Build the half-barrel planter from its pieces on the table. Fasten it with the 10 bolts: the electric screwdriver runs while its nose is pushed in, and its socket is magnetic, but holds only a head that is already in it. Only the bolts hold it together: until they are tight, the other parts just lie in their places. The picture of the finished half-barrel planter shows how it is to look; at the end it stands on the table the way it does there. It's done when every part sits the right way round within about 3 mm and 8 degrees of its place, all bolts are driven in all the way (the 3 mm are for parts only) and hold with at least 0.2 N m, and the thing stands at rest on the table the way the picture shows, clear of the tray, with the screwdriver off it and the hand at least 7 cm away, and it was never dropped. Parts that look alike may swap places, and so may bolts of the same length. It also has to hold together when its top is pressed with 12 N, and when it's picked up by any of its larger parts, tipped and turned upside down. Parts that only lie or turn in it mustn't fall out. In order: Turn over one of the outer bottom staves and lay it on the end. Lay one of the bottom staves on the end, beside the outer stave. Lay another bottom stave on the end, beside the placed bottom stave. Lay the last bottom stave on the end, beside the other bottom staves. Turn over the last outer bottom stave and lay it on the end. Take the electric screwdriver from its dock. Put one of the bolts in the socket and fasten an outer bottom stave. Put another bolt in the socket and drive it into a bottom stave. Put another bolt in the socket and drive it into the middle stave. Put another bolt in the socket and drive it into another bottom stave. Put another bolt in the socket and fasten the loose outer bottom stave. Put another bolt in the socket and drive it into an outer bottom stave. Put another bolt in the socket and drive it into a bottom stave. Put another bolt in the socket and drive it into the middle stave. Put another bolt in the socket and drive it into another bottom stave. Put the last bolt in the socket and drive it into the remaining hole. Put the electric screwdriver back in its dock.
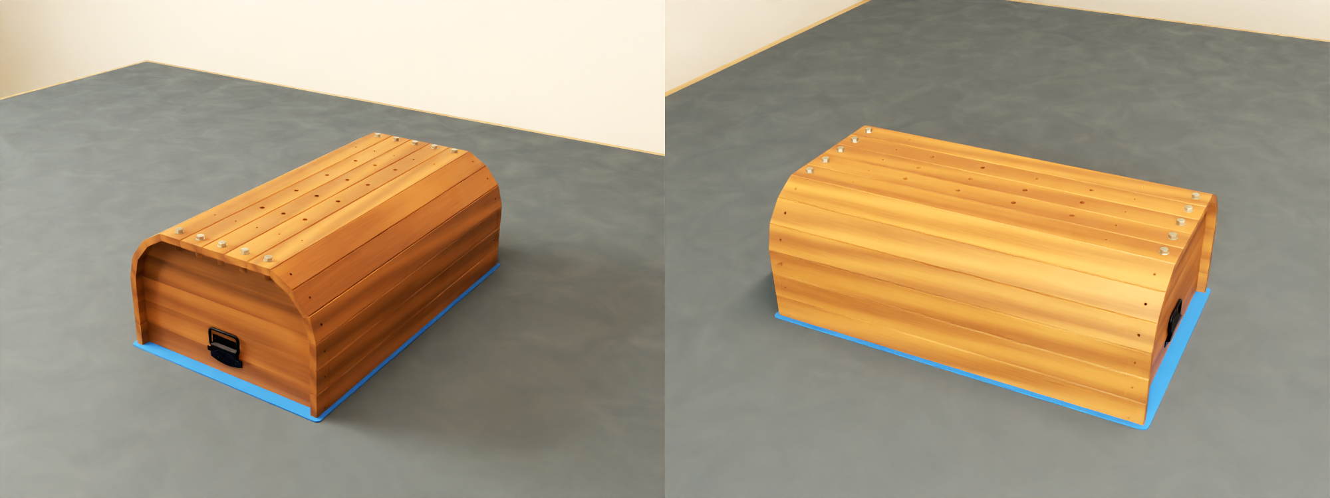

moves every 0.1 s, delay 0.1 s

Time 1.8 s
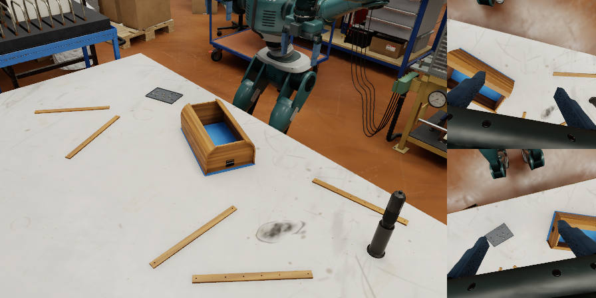C536 R495610624500600499567499426110e451588676 L562615534500600500567500426110e626573571

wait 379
L500501499499499501500
L500501497499498502500
L501502496498498503500e505501502
L501503495498497504500
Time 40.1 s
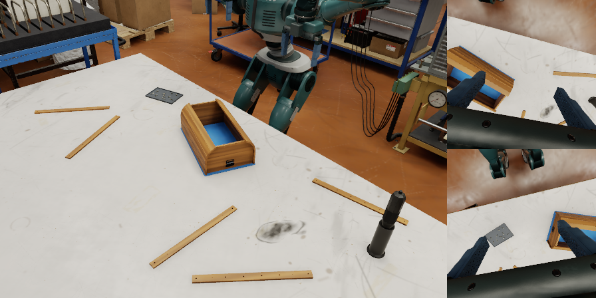C536 R495610625500600499567499426110e451588676 L562616533498600499569501427110e626574571

L501504494497496505500e509504504
L500505492496495507500e511505504
L500505491496494508500e512506505
L499505490496493509500e513508505
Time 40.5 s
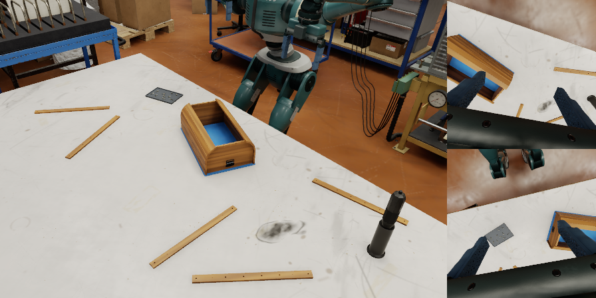C536 R495610624500600499567499426110e451588676 L562617530490599494573503431110e630575573

L498506490495493511500e514510505
L496506489495493512500e516511505
L495506489495493513500e515513504
L493507489495493514500e514515504
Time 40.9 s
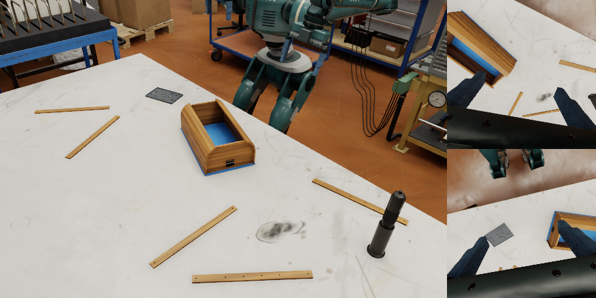C536 R495610625500600499567499426110e451588676 L561620526475596486578511439110e636579574

L489507490495493516500e514517504
L486505490496493517500e513519503
L483503491496494518500e511520501
L479502492496495519500
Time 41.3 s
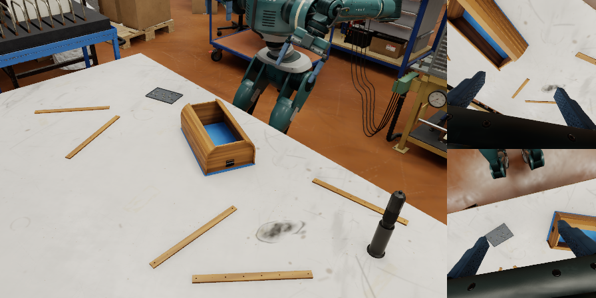C536 R495610625500600499567499426110e451588676 L556622522456586476580526446110e641586576

L475499495496495520500
L471497498496496521500e506523499
L467493501496498522500e503524497
L463489505497500524500e500524495
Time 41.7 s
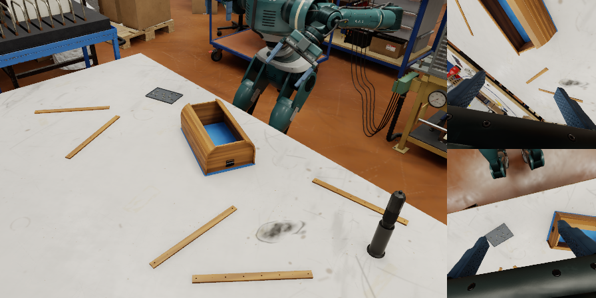C536 R495610625500600499567499426110e451588676 L545622520434568468572546448110e645595576

L461485509497501524500e498521494
L459480516498503524500
L458475521498505525500
L459471525498506525500
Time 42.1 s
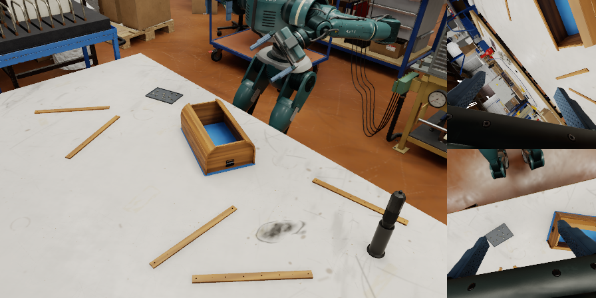C536 R495610624500600499567499426110e451589676 L529615525414541469551566445110e643604573

L461467527498508525500
L464462528497508525500e485512488
Re500500500 L470459526497508525500e485505489
L475457526496509524500e485500489
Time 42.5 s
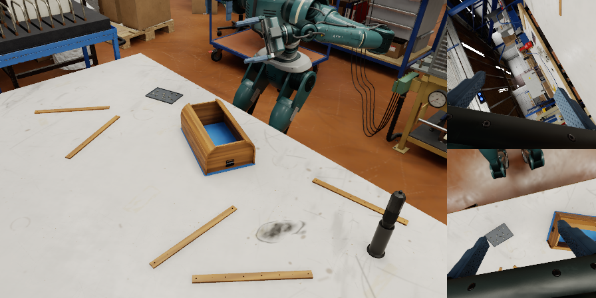C536 R495609624500600499567499426110e451588676 L513601536403507478519577439110e638611568

L478451527494511526500e482499488
Re501500500 L482449530492514526500
L489462530492514521500e485494491
Re502502500 L493468533491517517500
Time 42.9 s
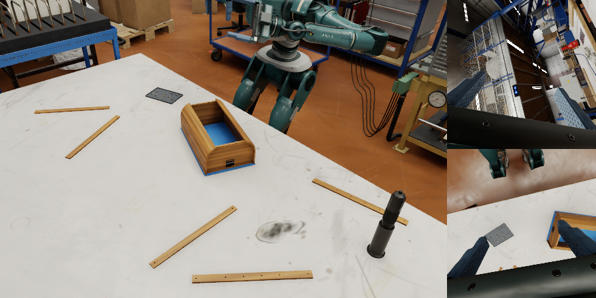C536 R495610625500600499567499426110e451588676 L505583547404472494483571432110e631611564

L497472537489519514500e487484493
Re501503500 L498484540489520509500e488484495
L502487541488521507500
L504497543487522503500e490485497
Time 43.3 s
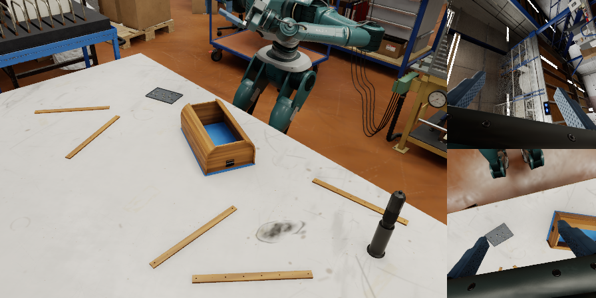C536 R495609624500600499567499426110e451587676 L504574560412458521456558431110e626606561

L506502541487522499500
L508509537487520496500e492483499
L509515533488519494500
L510518528488518492500e494483500
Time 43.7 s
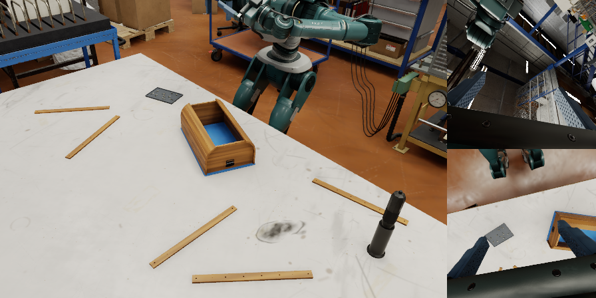C536 R495610625500600499567499426110e451589676 L507575579425467557434545440110e622600560

L511520523488516490500
L512520519489514490500e496484502
L512521514490512490500
L512519511491510490500
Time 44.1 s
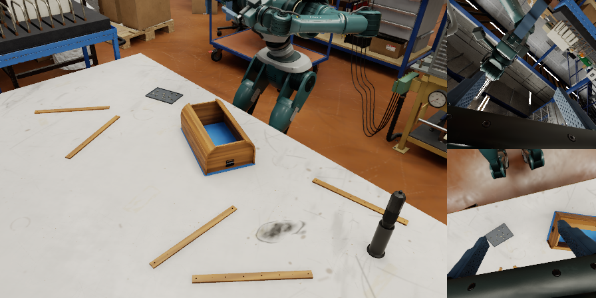C536 R495610625500600499567499426110e451589676 L511583587435485575428545447110e620594560

L511517507492508490500e499489502
L510514505493507491500
L508512503494506493500
L506510502496504494500
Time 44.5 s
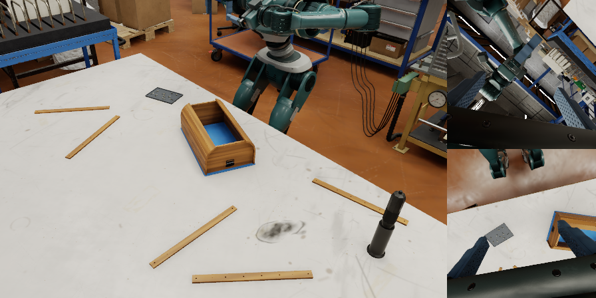C536 R495610625500600499567499426110e451588676 L516590591445504584428550451110e620590561

L505506501497502496500e500495502
hold
hold
L500500500
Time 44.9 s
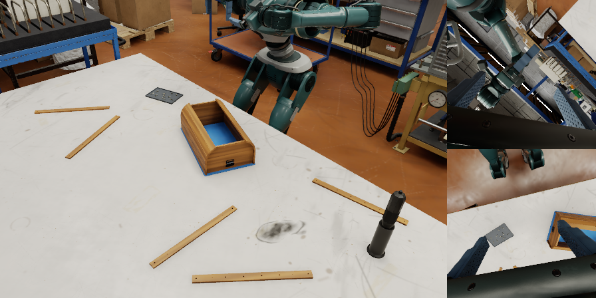C536 R495610625500600499567499426110e451589676 L517593591448510585429551451110e620588561

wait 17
R500502500 L500502500
R500507500 L500507500
R500515500e500514500 L500515500e499514500
R500522500e501523500 L500522500e499524500
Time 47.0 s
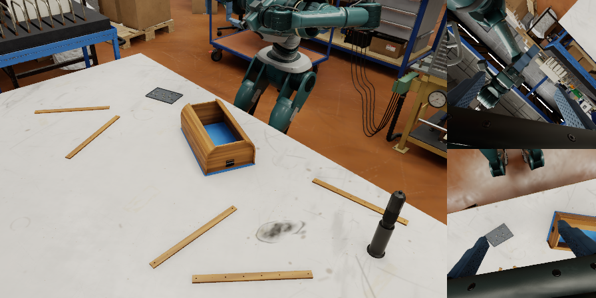C536 R495610625500600499567499426110e451589676 L517593591448509585429551451110e620589561

R500527500e502529500 L500528499e499530501
R500529500e502531500 L500530500e499531501
R500531500e502532501 L500531500e499533502
R500530500e502531501 L500530500e499531502
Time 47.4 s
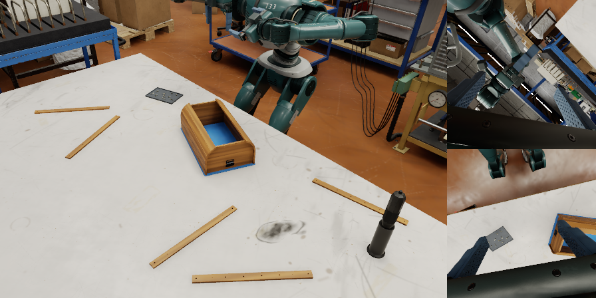C536 R495622625500600499567499426110e451600675 L517605591448509585429551451110e620600561

R500526500e503527502 L500526500e499527503
R500520500e503522502 L500520500e498522504
R500513500e504514502 L500512500e498514504
R500505500
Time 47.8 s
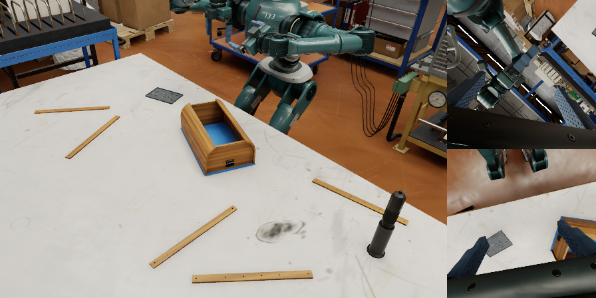C536 R495633625500600499567499426110e450611675 L517616591448509585429551451110e620611560

hold
L500500500
hold
hold
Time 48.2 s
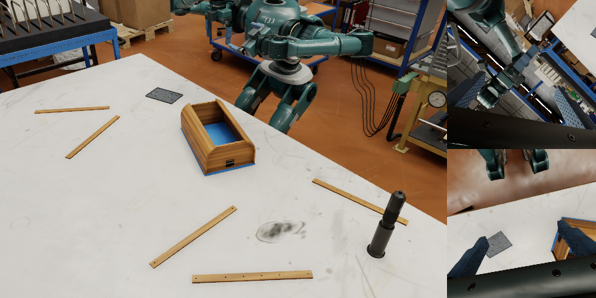C536 R495634625500600499567499426110e451613675 L517617591448509585429551451110e620612561

hold
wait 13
B500499501
B503496507
B507491519
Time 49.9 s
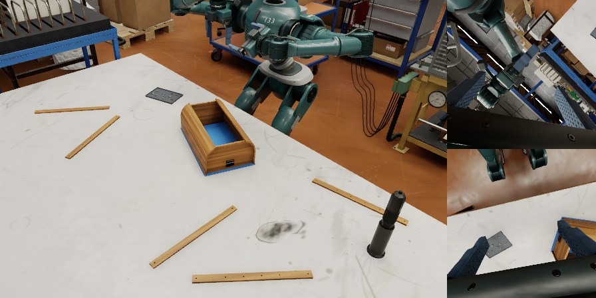C536 R495634624500600499568499426110e451613676 L517617591448509585429551451110e620612561

B512484532
B516478544
B520473554
B523469562
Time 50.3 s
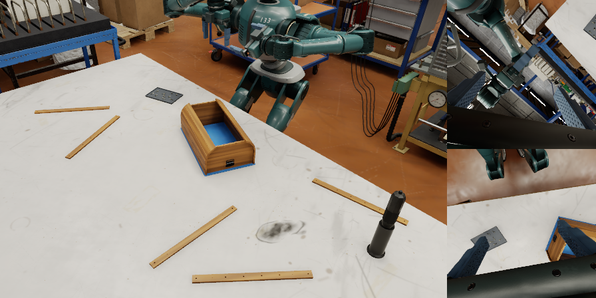C536 R493634621500600499573499432110e444613668 L518617589441509580434551445110e622612567

B525467567
B527466569
B527466569
B525467567
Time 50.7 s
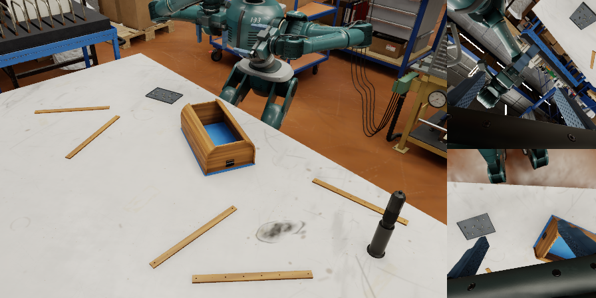C536 R488634610500600500586499449110e432613648 L519617584425509566447551432110e626612583

B523470562
B520474554
B516479544
B512484532
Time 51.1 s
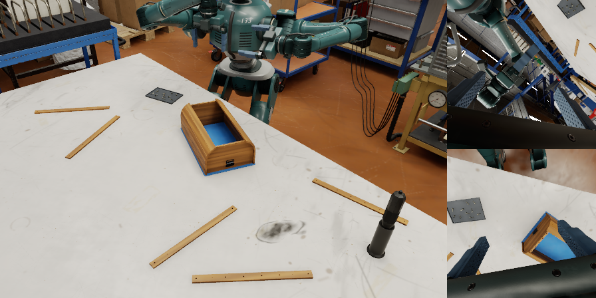C536 R486634600501600500594499465110e424613627 L522617580415509552459551424110e627612599

B507490519
hold
hold
hold
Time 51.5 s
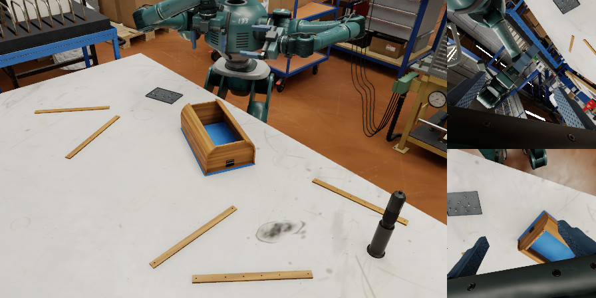C536 R486634597501600500595499469110e422613620 L522617580413509548463551422110e626612604

hold
hold
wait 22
R499500500500501500500 L500500499
R495502500500504500500e494495505 L499498495499500498500
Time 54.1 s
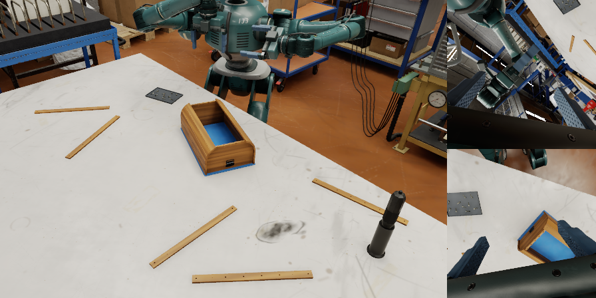C536 R486634598501600500595499469110e423613620 L522617580413509548463551422110e626612604

R490505500500510500460e487489511 L498496490498501496460
R480508500500519500460e477483521 L497493482497501493460e487493488
R470512499500527500460e470478530 L496491474496501490460
R459515499500537500460e465479537 L495490468495501488460
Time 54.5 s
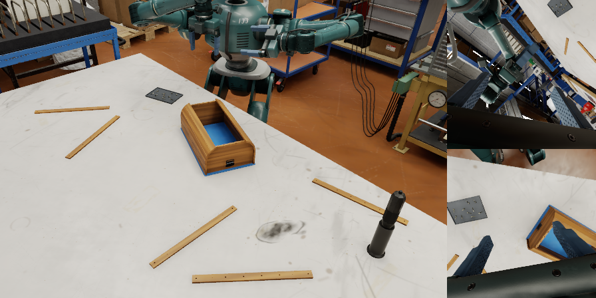C536 R480637598500600500587500451091e417609624 L522615574414517548466551421095e623610602

R452517498500544500460 L494489469494502488460
R447518497500548500462e466503533 L495492476495501490460
R446517496500549500500 L497495484497500494468e484493492
R447515497500550500500 L500497492
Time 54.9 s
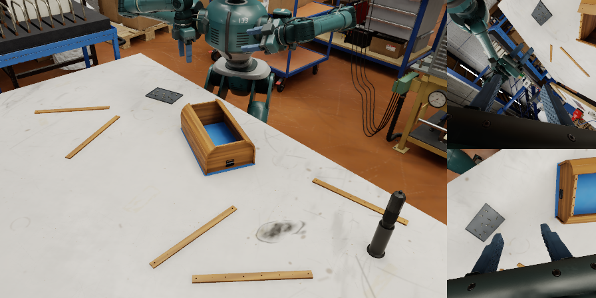C536 R463643597500600500549500413060e403605639 L520612563419533548472550418063e612601595

R448515498500550500500 L500499498500500499500
R447515499500550500500e479508530
R446514500500549500500
R446514500500549501500
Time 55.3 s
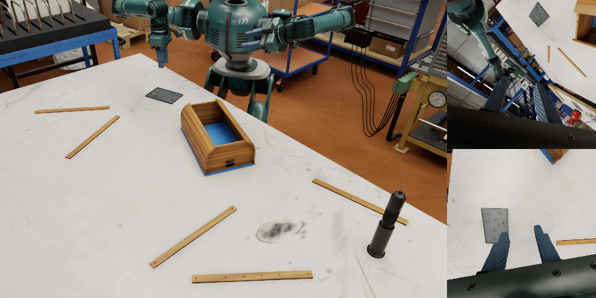C536 R438651596501600500469500405040e392609652 L519611561420535548473550418040e610601594

R446515499500550501500
R446516498500550501500
R445517498500549500500e491508520
R446518498500549500500
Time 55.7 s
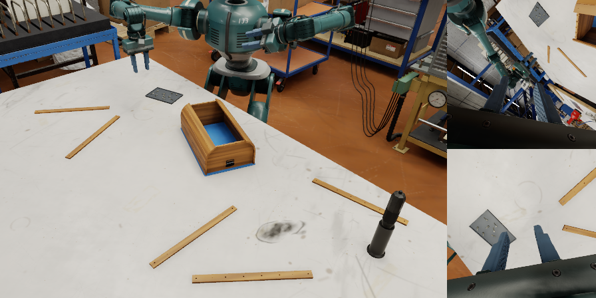C536 R415657595501600500414501449040e387614662 L520611561420535548473550418040e610601594

R447517498500550501500
R447518498500550501500
R447517498500549500500
R447518498500549500500
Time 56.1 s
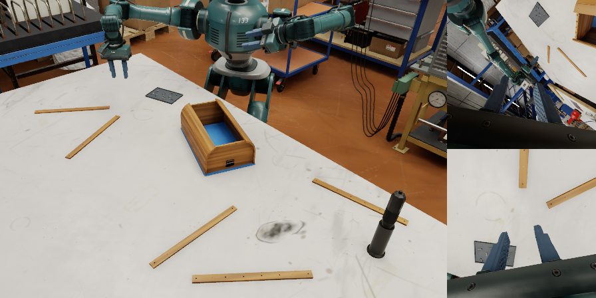C536 R393664594501600501402501519040e384618668 L520611561420535548473550418040e610601594

R446519497500550501500
R447522498500549501500
R449524498500547501500
R451527498500542501500
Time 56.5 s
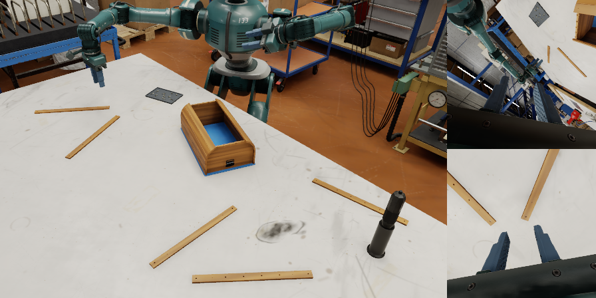C536 R370673594502600500438501579040e383621668 L520611561420535548473550418040e610601594

R455530498500535501500
R461534498499525501500
R467536498499516501500
R476536498500508501500
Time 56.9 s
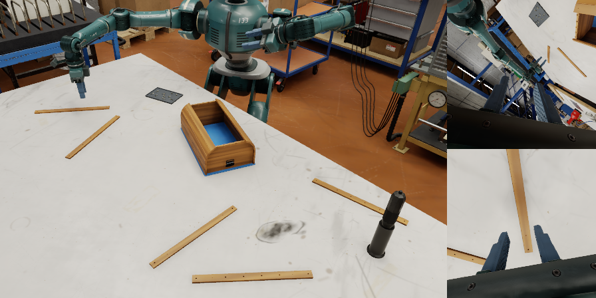C536 R354684593501600500477500597040e385626662 L519611561420535548473550418040e610601594

R484534498
R492527498
R496519498499499500500
R499511498
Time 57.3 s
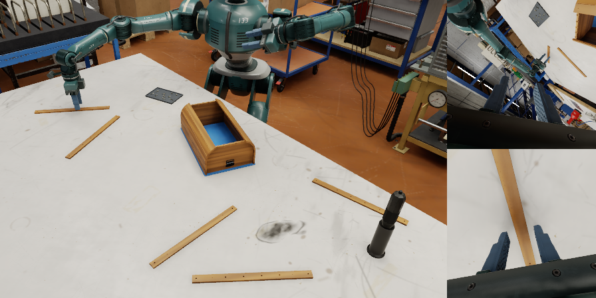C536 R346698593501600500485500599040e387633655 L519611561420535548473550418040e610601594

R501506499
hold
hold
hold
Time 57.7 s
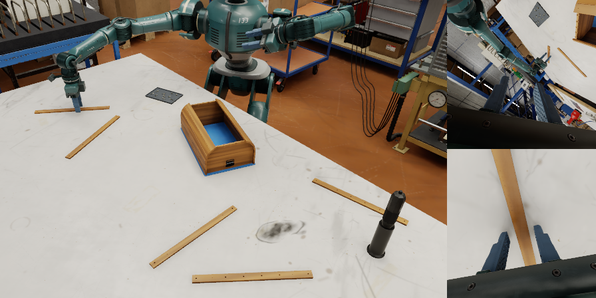C536 R346701593501600499484501599040e387634654 L519611561420535548473550418040e610601594

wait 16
R500500500500500500489
R500501500
hold
R500502500
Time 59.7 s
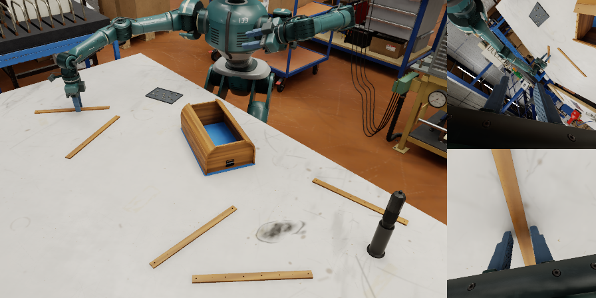C536 R346701593501600499484501599029e387634655 L520611561420535548473550418040e610601594

R500502500
R500502500
hold
R500502500
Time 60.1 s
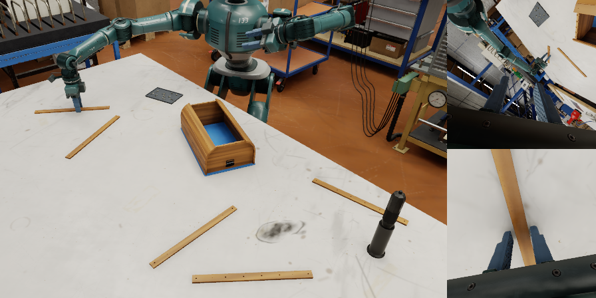C536 R346702593501600499484501599029e387635654 L519611561420535548473550418040e610601594

R500502500
R500502500
R500503500
R500500500
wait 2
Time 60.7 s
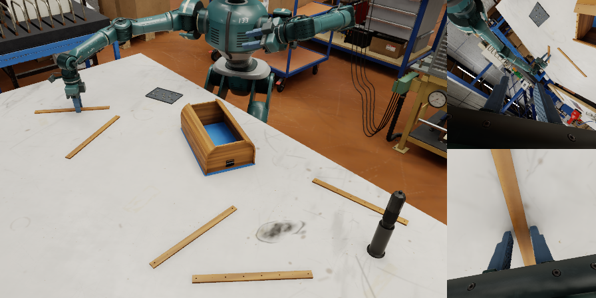C536 R346702593501600499484501599029e387635654 L520611562420535548473550418040e610601594

hold
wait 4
R500499500
R500498499
hold
